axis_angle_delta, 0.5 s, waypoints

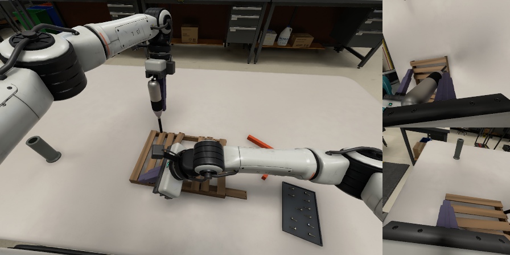R 332 176 46, 5 71 -70, 100 -6 1, 0. L 567 162 139, -28 3 -96, 96 -6 -28, 0. Base. Head 6 48. Camera 146 7 509, 67 8 -74, 11 -99 0

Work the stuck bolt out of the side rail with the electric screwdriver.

right position: 0.1 -0.7 -2.8; rotation: -0.95 0.23 -0.21 3.7
left position: 0.1 0.1 -0.2; rotation: -0.39 0.54 0.74 0.2; gripper: 0.0
base: 0.0 0.0 0.0
head: 0.4 0.0
